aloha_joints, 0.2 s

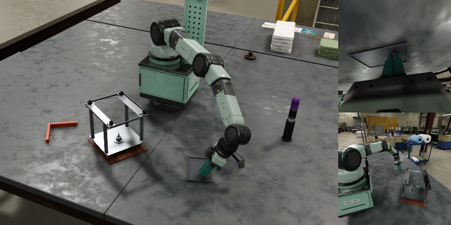R joints -53 87 -18 37 -6 73 126, 473 350 24, 13 -48 -87, 96 27 -1, 6. Camera 1627 649 1026, -79 -31 -53, -39 92 4
[-0.925, 1.520, -0.310, 0.652, -0.113, 1.275, 2.207, 0.07]

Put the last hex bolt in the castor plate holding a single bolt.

[-0.895, 1.410, -0.273, 0.846, -0.087, 1.127, 2.159, 0.07]
